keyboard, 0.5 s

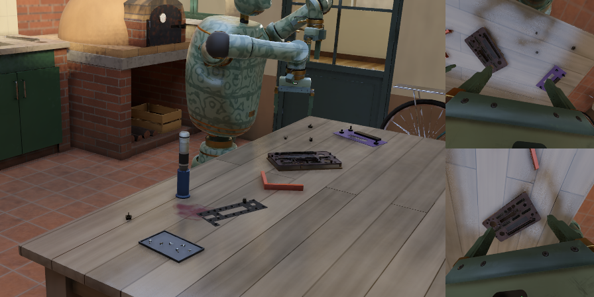R 276 471 1958, 1 100 0, -99 1 13, 110. L 371 314 2222, 0 100 0, 46 0 89, 110. Base. Camera 692, 1 30 95, 100 -5 0

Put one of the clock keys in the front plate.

B -32 -57 9.1
